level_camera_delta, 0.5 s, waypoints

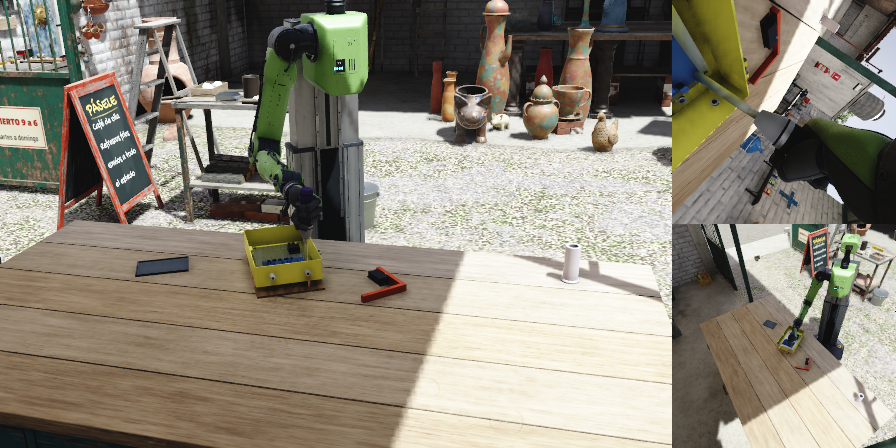R -119 635 1639, -33 7 -94, 94 10 -32, 0, tips 37 65 101, 20 34 73, 5 33 72, -9 30 66. Base. Camera 1590, -1 37 93, 100 3 0

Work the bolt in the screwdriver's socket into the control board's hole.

R501500498500500500500t498507497i503511482m500512485r499513488 B500500500
